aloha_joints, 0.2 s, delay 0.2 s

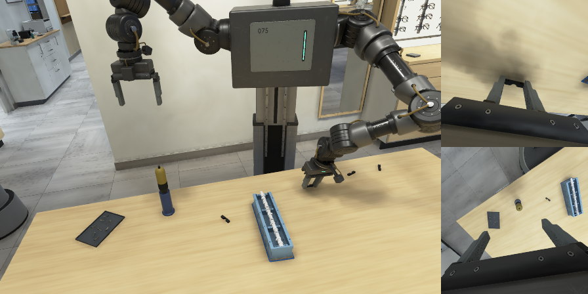R joints -16 138 8 125 -50 29 147, 388 -437 441, 0 0 -100, 1 100 0, 110. L joints 61 26 -118 115 -49 -26 10, 252 124 25, -21 -22 -95, 38 -91 13, 39. Torso joints 841. Base. Camera 1174 -75 744, -85 -13 -51, -12 99 -7
[1.071, 0.448, -2.061, 2.006, -0.854, -0.454, 0.177, 0.36, -0.271, 2.405, 0.141, 2.187, -0.881, 0.504, 2.557, 1.00, 0.841, 0.000, 0.000, 0.000]

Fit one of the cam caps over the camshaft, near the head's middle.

[0.999, 0.578, -2.099, 2.121, -0.576, -0.696, -0.460, 0.26, -0.268, 2.406, 0.141, 2.186, -0.882, 0.507, 2.556, 1.00, 0.840, 0.000, 0.000, 0.000]
